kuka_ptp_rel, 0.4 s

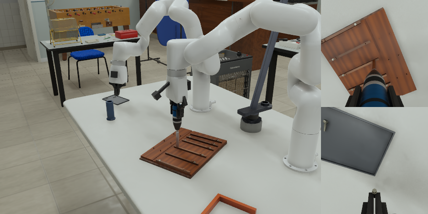R joints -2 18 -43 126 38 44 70, 438 -635 87, 20 13 -97, -62 78 -3, 2. L joints 29 5 14 117 -2 58 44, 417 -2 193, 0 0 -100, -1 -100 0, 37. Camera 1018 978 688, -44 -81 -39, -88 48 -3

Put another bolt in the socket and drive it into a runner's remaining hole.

R: PTP_REL {A1 1.18, A2 -7.12, A3 1.09, A4 -2.62, A5 -10.46, A6 9.46, A7 -13.35}
R: GRIP(0.0)
L: GRIP(27.5)
